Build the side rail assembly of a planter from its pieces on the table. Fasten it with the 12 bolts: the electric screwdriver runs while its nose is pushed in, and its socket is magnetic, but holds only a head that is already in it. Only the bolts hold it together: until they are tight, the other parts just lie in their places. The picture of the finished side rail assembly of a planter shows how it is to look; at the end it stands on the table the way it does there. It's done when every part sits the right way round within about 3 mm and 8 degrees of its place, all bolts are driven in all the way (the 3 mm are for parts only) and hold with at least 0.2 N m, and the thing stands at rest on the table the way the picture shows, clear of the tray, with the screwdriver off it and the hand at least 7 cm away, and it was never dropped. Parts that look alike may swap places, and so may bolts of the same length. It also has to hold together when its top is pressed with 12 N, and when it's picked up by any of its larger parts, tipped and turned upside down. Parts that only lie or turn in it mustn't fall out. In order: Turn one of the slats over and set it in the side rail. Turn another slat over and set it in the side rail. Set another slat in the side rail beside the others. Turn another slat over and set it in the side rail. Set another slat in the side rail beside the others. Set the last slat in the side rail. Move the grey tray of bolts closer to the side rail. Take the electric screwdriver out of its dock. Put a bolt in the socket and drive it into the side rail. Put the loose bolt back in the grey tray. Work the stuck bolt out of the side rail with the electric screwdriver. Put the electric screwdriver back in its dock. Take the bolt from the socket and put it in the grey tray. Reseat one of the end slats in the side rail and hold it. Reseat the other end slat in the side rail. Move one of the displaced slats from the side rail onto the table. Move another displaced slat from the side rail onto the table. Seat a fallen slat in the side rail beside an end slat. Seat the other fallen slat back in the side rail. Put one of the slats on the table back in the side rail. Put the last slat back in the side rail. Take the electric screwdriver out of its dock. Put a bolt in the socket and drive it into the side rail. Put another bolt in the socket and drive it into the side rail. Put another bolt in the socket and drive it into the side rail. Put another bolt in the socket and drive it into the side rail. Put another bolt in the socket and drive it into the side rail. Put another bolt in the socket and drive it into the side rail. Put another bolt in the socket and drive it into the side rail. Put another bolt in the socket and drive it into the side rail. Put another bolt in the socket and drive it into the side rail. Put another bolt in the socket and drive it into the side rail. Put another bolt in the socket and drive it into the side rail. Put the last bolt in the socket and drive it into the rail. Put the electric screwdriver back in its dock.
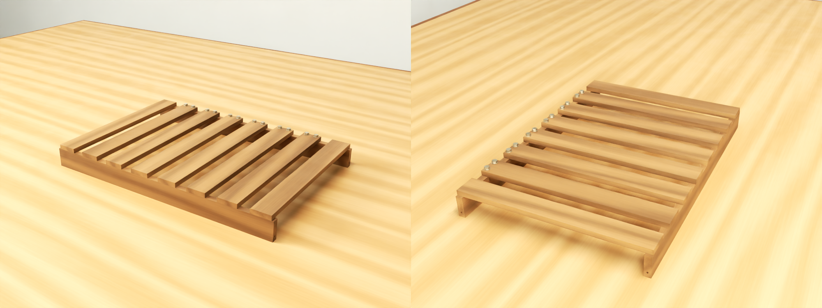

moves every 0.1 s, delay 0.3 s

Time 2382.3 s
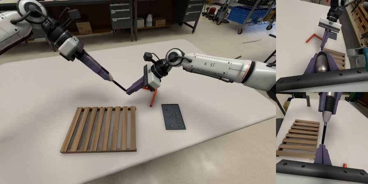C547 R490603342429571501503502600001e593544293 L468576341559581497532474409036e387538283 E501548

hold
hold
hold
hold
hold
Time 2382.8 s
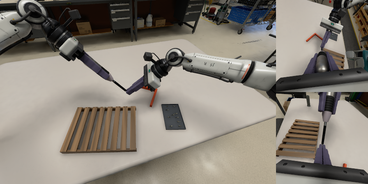C547 R490603342429571501503502600001e593544293 L468576341559581498538469413036e387538282 E501548

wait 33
R499500500500500500524
hold
hold
hold
hold
L500499500499500500500
R502500500
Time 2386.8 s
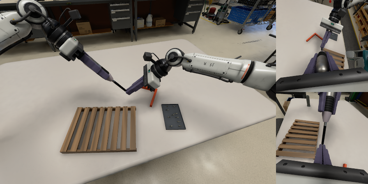C547 R489603342429571501503502600012e593544294 L468576341559581498539470413036e387538282 E501548

R505499500
R511499499500500499485 L499499499500499501500
R521501495500500495500 L498500498498497502500
R532504490499501489500 L496501497496494504500
R540509485498501483500 L494502495493490508500
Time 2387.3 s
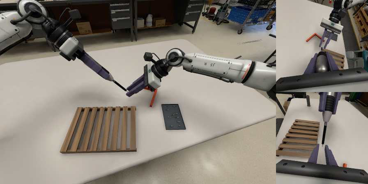C547 R490603342429571501503502600025e594544293 L468576341559580498539469413036e387538283 E501548

R545513482498501477500e507470497 L491503494490485512500
R548515479498501474500 L489504493489481514500
R548514477498501472500 L488504492490479515500
R550514477498501472500 L487505491490477515500
R551511478498501472500e492476501 L488503492492477515500
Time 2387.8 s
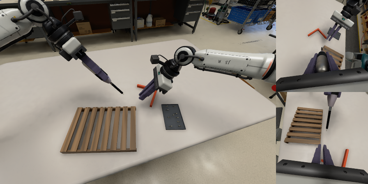C547 R508607336448586501505503600010e600535290 L466578339549587497556466424036e388534283 E501548

R552511477498501472500 L488503492493477515500
R551510478498501472500 L488503491494476515500e509488505
R547510480498501474500e484489506 L488503492496477515500
R540509483499501477500 L489505492497479514500
R527505489500501484500 L492505494498484510500
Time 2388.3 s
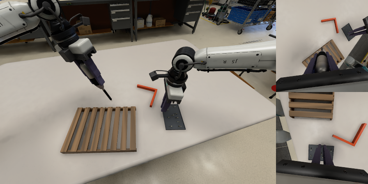C547 R536614324497600498509502600010e599522290 L459581335523597497589477461036e391529286 E501548

R516504492499501490500 L494507496499489507500
R507501496 L497505498499494504500
L499503499500498501500
L500501500
L500500500500500500500
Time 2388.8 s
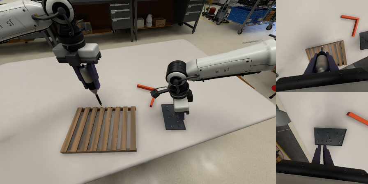C547 R554617316531595497511500599010e593519293 L454584332503600497600496493036e394523288 E501548

R500500500
hold
hold
hold
hold
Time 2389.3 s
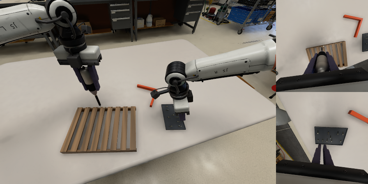C547 R555617316533594496512500599010e592519293 L454585331501600496600499497036e394524288 E501548

hold
L500498500
hold
hold
hold
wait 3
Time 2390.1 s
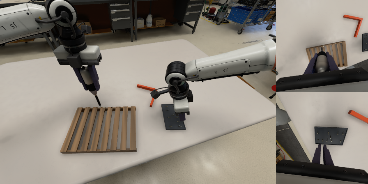C547 R555617316533594496512500599010e592519293 L454585331501600496600499497036e394524288 E501548

hold
hold
hold
hold
hold
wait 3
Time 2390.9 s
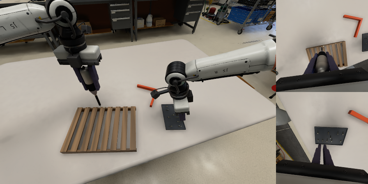C547 R555617316533594496512500599010e592519293 L454585331501600496600499497036e394524288 E501548

hold
hold
hold
hold
hold
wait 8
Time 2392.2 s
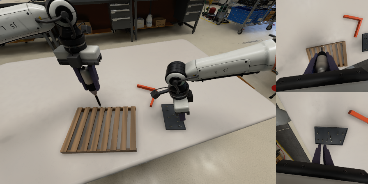C547 R555617316533594496512500599010e592519293 L454585331501600496600499497036e394524288 E501548

hold
hold
hold
hold
hold
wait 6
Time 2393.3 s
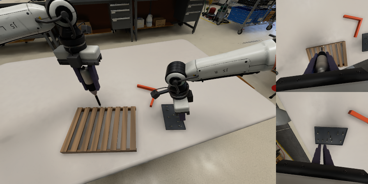C547 R555617316533594496512500599010e592519293 L454585331501600496600499497036e394524288 E501548

hold
hold
hold
hold
hold
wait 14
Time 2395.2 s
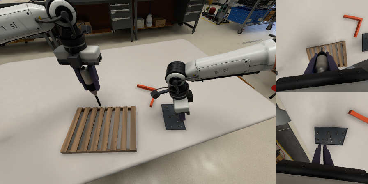C547 R555617316533594496512500599010e592519293 L454585331501600496600499497036e394524288 E501548

hold
hold
hold
hold
hold
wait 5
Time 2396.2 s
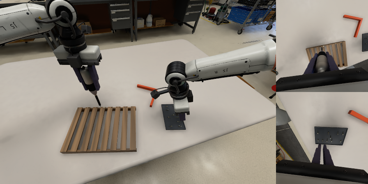C547 R555617316533594496512500599010e592519293 L454585331501600496600499497036e394524288 E501548

hold
hold
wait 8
R501503500 L500500500
R502508500 L500501501
R503514500 L500503502
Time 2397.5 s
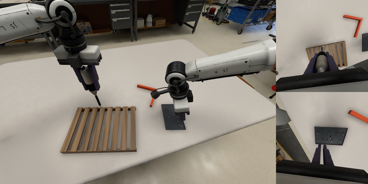C547 R555617316533594496512500599010e592519293 L454585331501600496600499497036e394524288 E501548

R505519499500499500500 L499505502
R504519499 L499506501
R502515499 L499506501
R500509500 L500505500
R500505500 L501502500
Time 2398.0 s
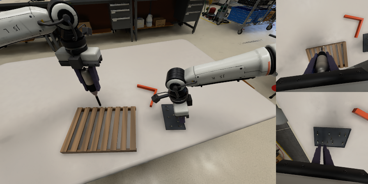C547 R556622315533594496511500599010e593522293 L453587332501600496600499497036e395525288 E501548

R500502500 L501502500
R500501500
hold
R500501500500500500490 L500501500
hold
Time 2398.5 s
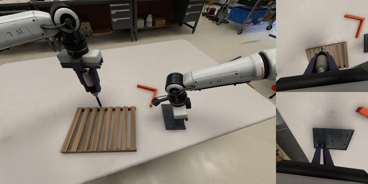C547 R557627315533594496511500599010e592525294 L453589332501600497600499497036e395526289 E501548

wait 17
L500500500
L500498500
L500496500
L500495501
L500497501
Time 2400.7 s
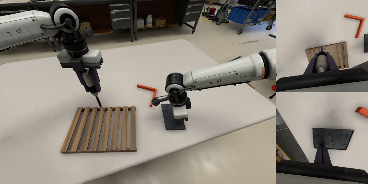C547 R557627315533594497511500599002e592525294 L453589332501600497600499497036e395526289 E501548

L500503501
L500505500
hold
hold
hold
